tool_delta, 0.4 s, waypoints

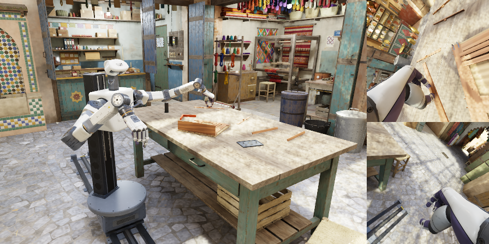R -202 426 1100, 0 100 0, 78 0 -63, 21, tips 15 22 125, 15 72 125, 7 43 75, -10 40 66, -21 39 59. L 223 471 2105, 1 97 23, -100 -1 9, 6, tips 15 -31 124, 16 -59 126, 7 -45 64, -10 -43 57, -21 -42 52. Base. Camera 609, 0 28 96, 100 1 0

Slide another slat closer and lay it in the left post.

R500500500500500500499t500500500i500500500m500500500r500500500l500500500 L546505490513501549494t500492498i501508497m500500500r499500500l500500499 B500500500
